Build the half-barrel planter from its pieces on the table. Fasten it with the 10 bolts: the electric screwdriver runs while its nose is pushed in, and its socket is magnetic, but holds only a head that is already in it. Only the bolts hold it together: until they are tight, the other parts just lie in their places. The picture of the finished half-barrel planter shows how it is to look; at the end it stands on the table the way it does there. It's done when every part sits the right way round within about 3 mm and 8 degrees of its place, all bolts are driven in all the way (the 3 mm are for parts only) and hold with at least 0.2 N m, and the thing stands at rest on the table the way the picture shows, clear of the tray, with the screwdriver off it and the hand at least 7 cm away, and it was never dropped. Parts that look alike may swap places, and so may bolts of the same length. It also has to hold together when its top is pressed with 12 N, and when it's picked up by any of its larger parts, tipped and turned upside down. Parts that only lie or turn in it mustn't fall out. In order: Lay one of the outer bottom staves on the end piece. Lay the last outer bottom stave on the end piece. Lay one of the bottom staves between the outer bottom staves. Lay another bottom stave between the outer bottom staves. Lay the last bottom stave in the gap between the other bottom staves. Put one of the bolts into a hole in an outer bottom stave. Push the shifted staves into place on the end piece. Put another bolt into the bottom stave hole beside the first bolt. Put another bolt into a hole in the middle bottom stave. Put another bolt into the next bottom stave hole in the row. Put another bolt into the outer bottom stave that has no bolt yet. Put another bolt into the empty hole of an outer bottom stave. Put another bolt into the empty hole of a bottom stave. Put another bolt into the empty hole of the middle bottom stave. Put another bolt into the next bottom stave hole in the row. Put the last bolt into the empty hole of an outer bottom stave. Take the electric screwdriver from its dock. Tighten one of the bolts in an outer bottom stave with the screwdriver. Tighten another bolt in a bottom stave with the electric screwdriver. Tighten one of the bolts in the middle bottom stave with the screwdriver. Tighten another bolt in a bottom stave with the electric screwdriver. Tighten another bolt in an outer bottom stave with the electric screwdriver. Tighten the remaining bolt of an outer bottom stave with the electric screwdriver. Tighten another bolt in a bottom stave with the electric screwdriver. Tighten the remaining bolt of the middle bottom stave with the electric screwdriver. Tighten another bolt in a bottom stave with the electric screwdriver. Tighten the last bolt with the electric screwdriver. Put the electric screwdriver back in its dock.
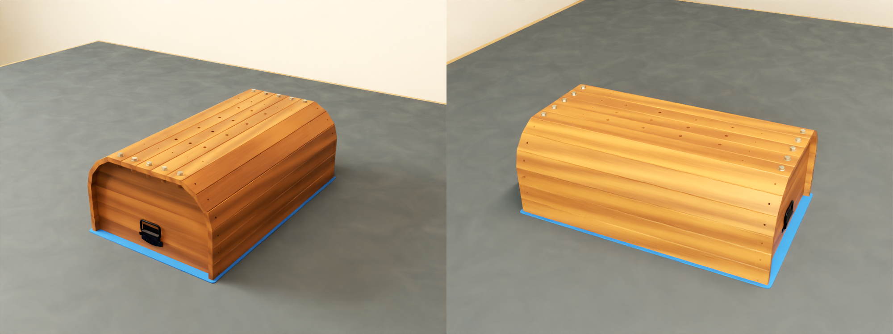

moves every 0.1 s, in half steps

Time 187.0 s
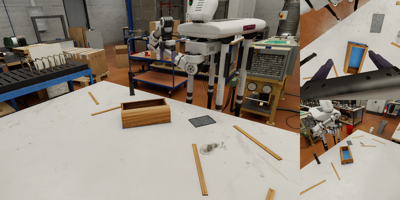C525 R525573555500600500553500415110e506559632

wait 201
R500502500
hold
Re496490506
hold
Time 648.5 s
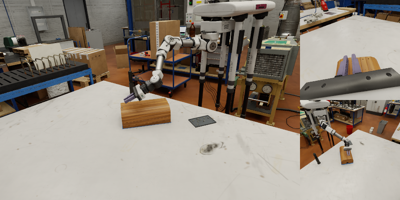C525 R454623518413547486476483596012e530552601

R561482493547472492500e498472519
R564492494551468491500e501478515
R564498494551466491500e498488514
R565500493549464492500
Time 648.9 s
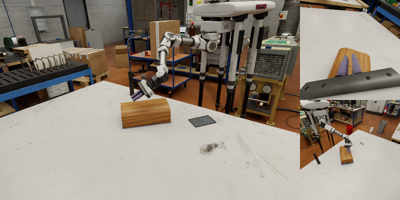C525 R467621517419556486455454577012e530547604

R564502494549464492500e501486506
R564506494547462492500e500494504
R562510494547462491500
R564510494545460492500
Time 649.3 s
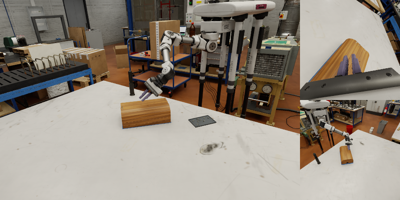C525 R480622515426566486436437543012e531544605

R567512492545458492500e502498499
R566514494544458490500
R564516495542456491500
R564514494540454492500
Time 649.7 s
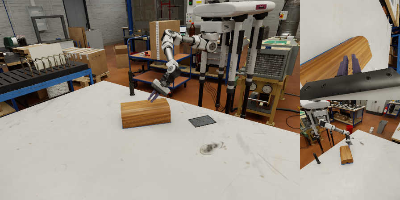C525 R493624514434574486425434501012e532542604

R565520493539454490500
R564520494538454491500
R564522494536452491500
R564522495535450490500
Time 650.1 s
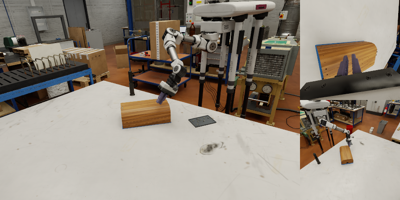C525 R507628512444582487428444458012e534540601

R566524494533450491500
R568526494531450490500
R566528494531448490500
R566530494531446490500
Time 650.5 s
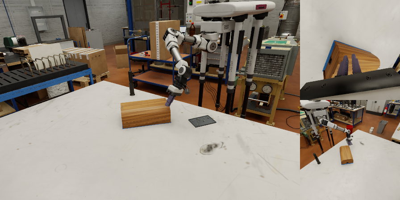C525 R521634511454588488447462424012e535541598

R566530494529446490500
R565532493526446490500
R565534493523446489500
R568538494523444489500
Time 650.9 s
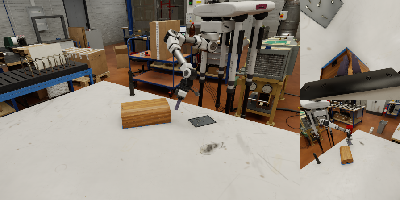C525 R535641510465593490479482404012e536544594

R566542494522444490500
R563544496519446489500
R558546496515450490500
R549546496514456491500
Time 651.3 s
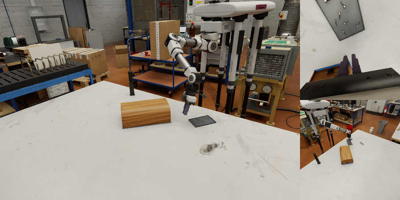C525 R548649509476597492516495401012e537549590

R541548498510464493500
R528542498506474495500
R521532498505482496500
R515520499503488496500
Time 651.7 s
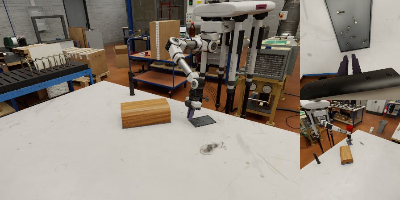C525 R555658509481598493536500407012e537555587

R509512500501492497500
R504508500
hold
R502502499
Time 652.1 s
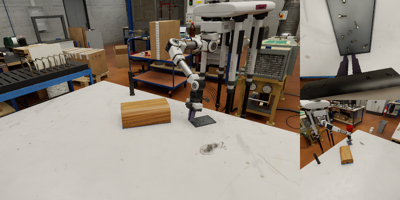C525 R556660509483598493539500408012e537557586

hold
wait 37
R500500500500498500500
R511502504500496500500
R521504507500492500500
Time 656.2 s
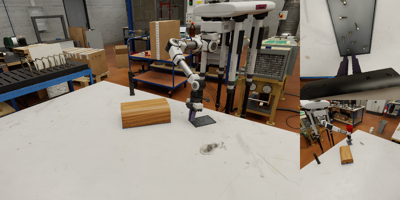C525 R558660509483598492541500409012e537557586

R528504511500490500500
R528504513500490500500
R520508510500492500500
R509512505
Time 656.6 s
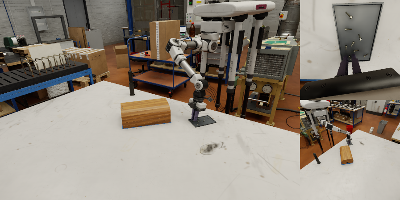C525 R562662511483598491547500412012e538556586

R503512501
hold
R500502500
R500502500500500500488
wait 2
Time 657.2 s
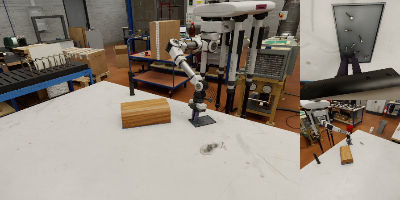C525 R563663511483598491547500412012e538557586

hold
hold
hold
hold
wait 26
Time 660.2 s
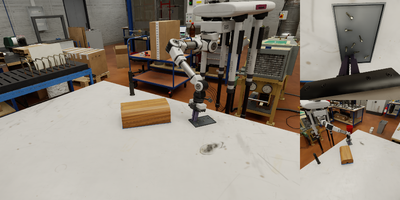C525 R563663512483598491547500412006e538557586

R500494500
R500480500
R494462501501506502500
R486450503499514503500
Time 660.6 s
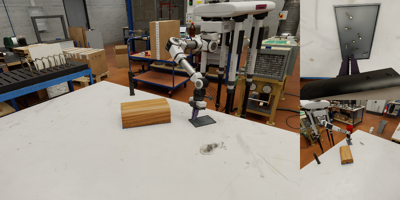C525 R562658512482598492544500410006e538555586

R472440502495522504500
R460428504492532506500
R450424507488544508500
R441430506484552508500
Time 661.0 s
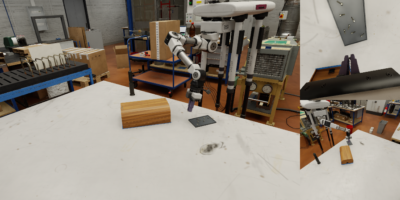C525 R553643512476596490520495402006e537545592

R434440506482556509500
R431444505482556509500e487486533
R429448505480556510500
R430454507478556510500e488490530
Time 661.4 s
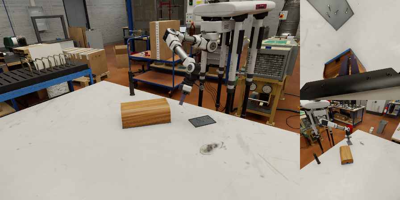C525 R539632513465593489481481404006e534540599

R430458507477554511500
R430462507476554510500
R432466506473554509500e491500527
R433468508471554510500e484518530
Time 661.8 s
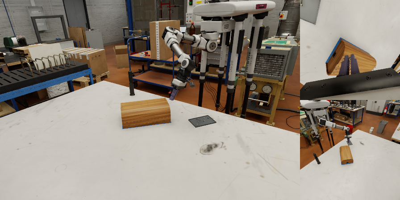C525 R524624515455588488448463423006e533538604

R433470508471552510500
R433470508469550509500
R433474508467550509500
R432478506467550509500
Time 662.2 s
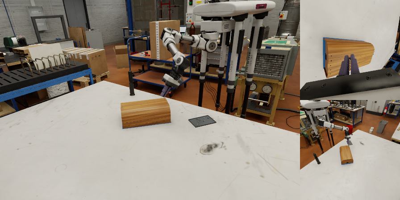C525 R510618516445582487429445456006e530540609

R432480506464550509500
R433482508464548509500
R431482509462546509500
R431484509460546508500
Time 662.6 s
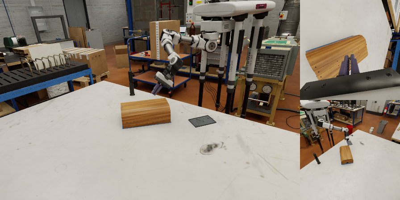C525 R496614518436575487424435498006e529542612

R433488508460544508500
R435492507460542508500
R435492507458542509500
R435494507455542508500
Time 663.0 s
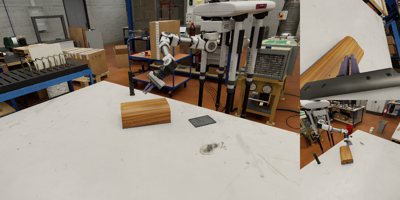C525 R482612520427567486434437540006e527547615

R435496507453540509500e495522507
R433500508453538509500
R433504508453536509500
R433510508453536508500
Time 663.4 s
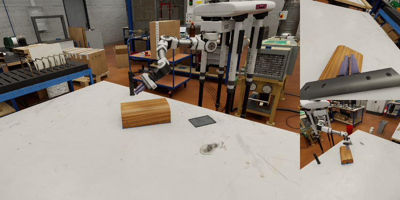C525 R468612522420558486453453575006e526553616

R435514507451534508500
R435518507449534509500
R439526507451530508500
R447538506457526508500
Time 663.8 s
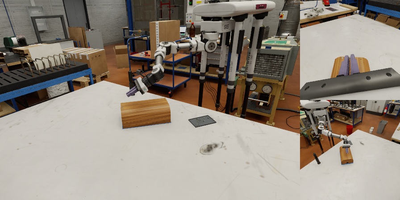C525 R455617524414549487474481595006e525564617

R456546506465520506500e502546490
R464548504471516505500e504528485
R473544504479510503500e505512482
R480536501487506502500
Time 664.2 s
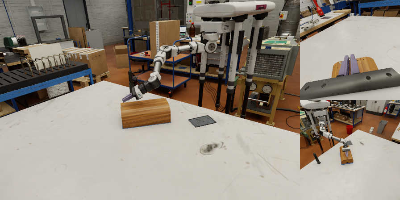C525 R448626524411544487485498599006e526571614

R487530500e505506482
R493528499
R494512496e503492488
R497508499
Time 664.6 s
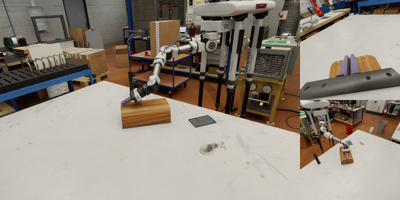C525 R447631524411544487485500599006e526572611

Re501488493
hold
hold
hold
